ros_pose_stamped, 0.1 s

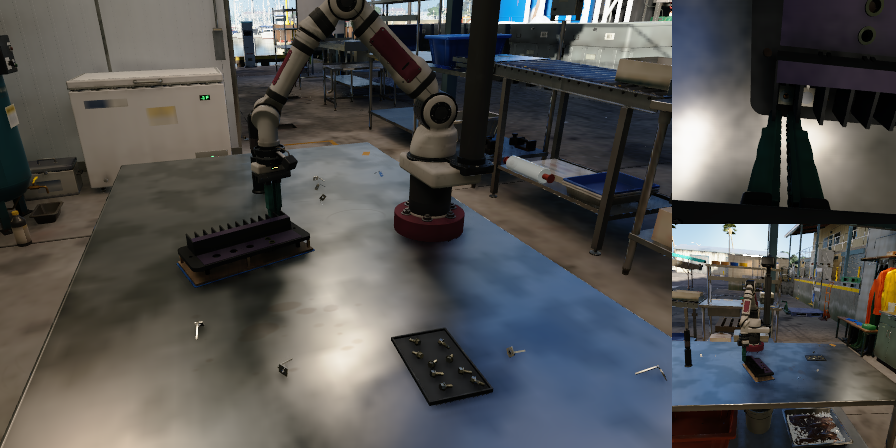R 370 -73 51, 0 0 -100, 95 30 0, 5. Camera 518 965 480, -25 -88 -40, -96 29 -2
pose: {position: {x: 0.3697, y: -0.0728, z: 0.0507}, orientation: {x: -0.592, y: -0.806, z: 0.000, w: 0.001}}
gripper: {position: 0.0046}

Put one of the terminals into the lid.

pose: {position: {x: 0.3689, y: -0.0718, z: 0.0515}, orientation: {x: -0.592, y: -0.806, z: -0.001, w: 0.001}}
gripper: {position: 0.0073}
